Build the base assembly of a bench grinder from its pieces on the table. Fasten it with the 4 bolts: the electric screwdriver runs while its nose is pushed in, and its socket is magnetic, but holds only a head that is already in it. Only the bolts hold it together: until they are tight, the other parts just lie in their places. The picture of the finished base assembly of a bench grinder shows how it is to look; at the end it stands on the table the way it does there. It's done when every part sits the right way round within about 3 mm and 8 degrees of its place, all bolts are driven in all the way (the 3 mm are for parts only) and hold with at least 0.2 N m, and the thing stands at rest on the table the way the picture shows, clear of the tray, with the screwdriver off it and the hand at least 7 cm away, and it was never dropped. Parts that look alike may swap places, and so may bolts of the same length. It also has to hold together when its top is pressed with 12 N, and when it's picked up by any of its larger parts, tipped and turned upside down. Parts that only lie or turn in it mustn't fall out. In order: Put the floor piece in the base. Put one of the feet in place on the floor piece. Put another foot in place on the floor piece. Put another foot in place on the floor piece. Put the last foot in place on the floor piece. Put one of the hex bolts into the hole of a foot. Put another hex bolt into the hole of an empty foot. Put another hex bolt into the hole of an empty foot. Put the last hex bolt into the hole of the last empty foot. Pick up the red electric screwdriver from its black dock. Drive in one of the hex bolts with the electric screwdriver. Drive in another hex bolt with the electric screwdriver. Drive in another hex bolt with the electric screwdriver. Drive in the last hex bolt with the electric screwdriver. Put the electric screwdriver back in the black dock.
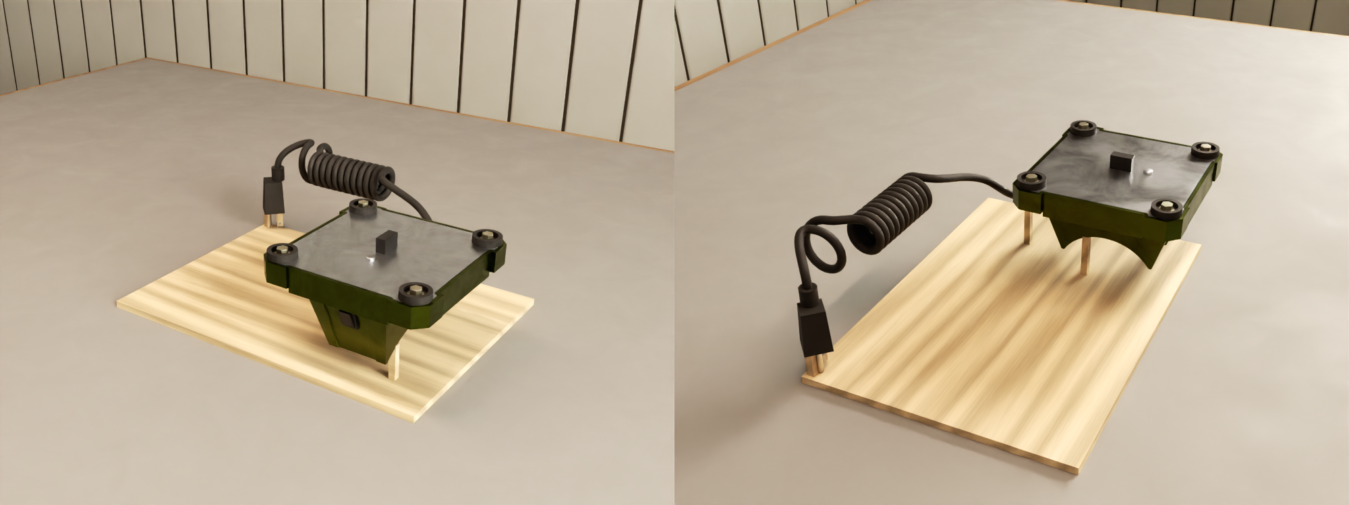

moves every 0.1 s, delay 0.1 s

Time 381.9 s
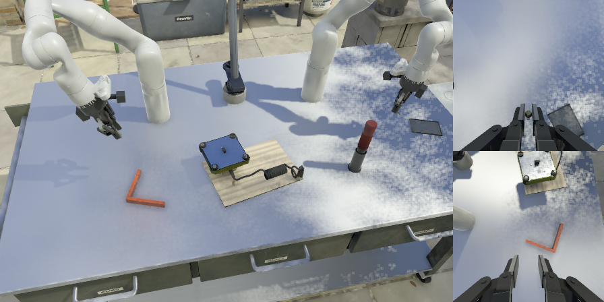C548 R412708461538593506519498402031e359615526 L654733518491599507561500579011e645600569

L451485487506495509500
L451486489506494509500
L450486488506494509500
L449487487506494509500
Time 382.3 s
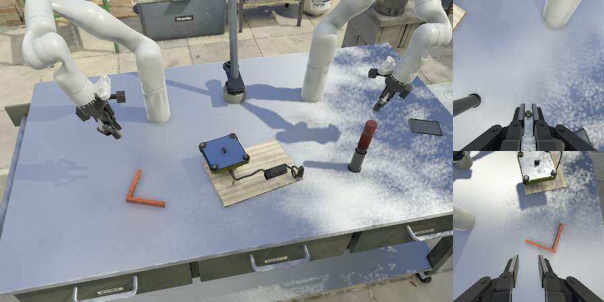C548 R412708461538593506519498402031e359615526 L632727513478597514554500584011e642599562

L449488487506494509500
L448490487505494510500
L448491487505494510500
L450491487505494510500
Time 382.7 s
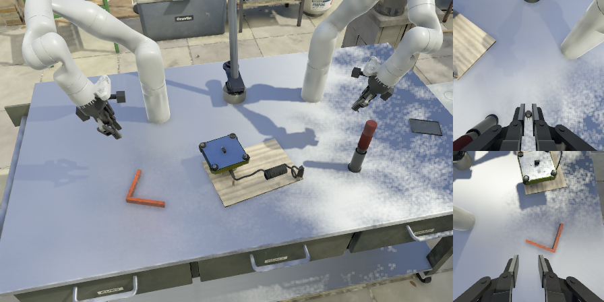C548 R412708461538593506519498402031e359615526 L610722508465592520547499588011e641600554

L451492486504494509500
L451493485504494509500
L450494486504494510500
L449495486504494510500
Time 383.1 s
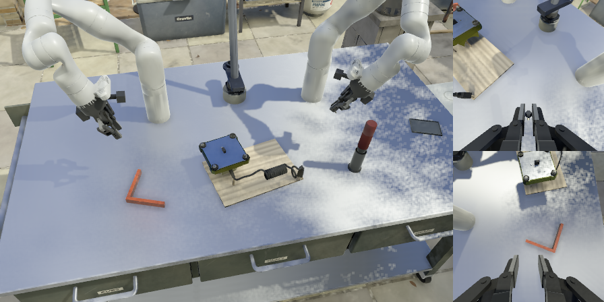C548 R412708461538593506519498402031e359615526 L588719502452585522539498592011e642603545

L449496487503494510500
L450497487503494510500
L450497488503493510500
L450498487502493510500
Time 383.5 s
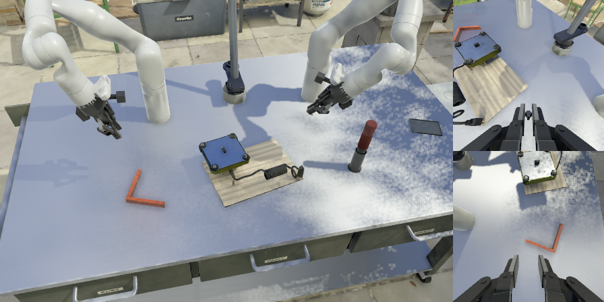C548 R412708461538593506519498402031e359615526 L566717497439576522531498595011e643608535

L450500487502494510500
L450502486502494510500
L448504486502493510500
L448506486502493510500
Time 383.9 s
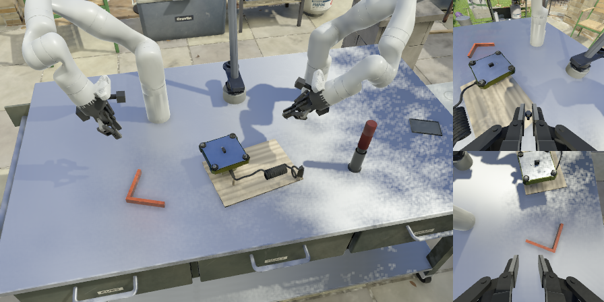C548 R412708461538593506519498402031e359615526 L544717492428566519523497597011e644615522

L451509487501494510500
L456511489501494509500
L465514492501495507500
L473515494500496505500
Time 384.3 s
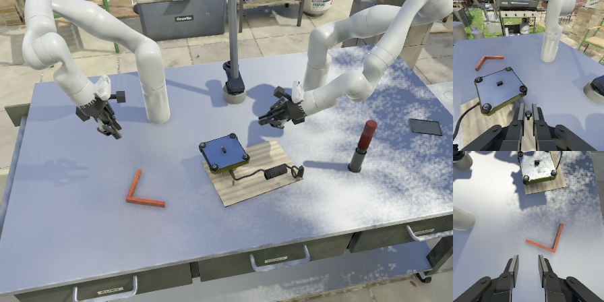C548 R412708461538593506519498402031e359615526 L525721487419556516517497599011e644627507

L483513497
L490510499
L496506499
hold
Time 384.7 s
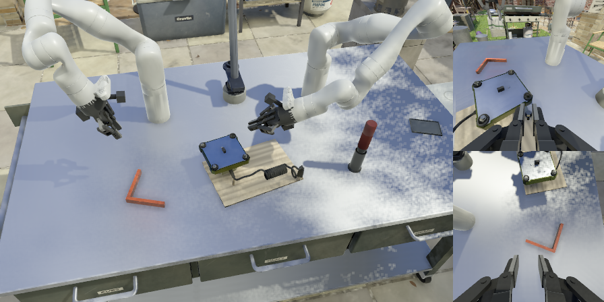C548 R412708461538593506519498402031e359615526 L520725486417554514515497599011e644633502

hold
hold
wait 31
L498500500
L494501501
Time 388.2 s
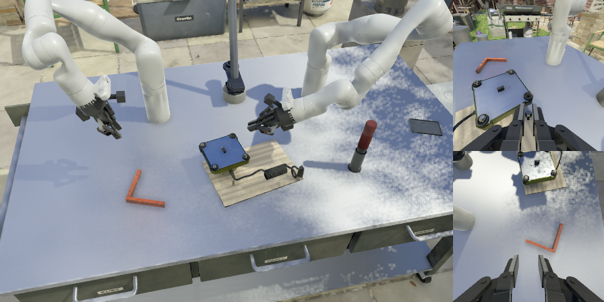C548 R412708461538592506519498402031e359615526 L520725486417554514515498599011e644633502

L486503503
L479505504
L474506504
L474508503
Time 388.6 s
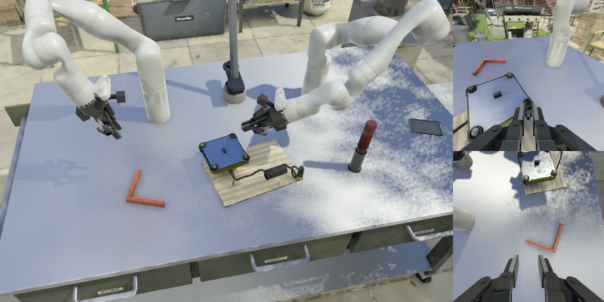C548 R412708461538593506519498402031e359615526 L512727488417554514515497599011e639635496

L478510503
L485511502
L492509501
L497507501
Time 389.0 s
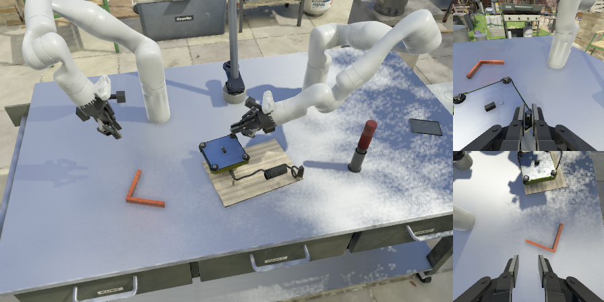C548 R412708461538593506519498402031e359615526 L504731489417554514515497599011e634640491

L499504500
L500502500
hold
hold
hold
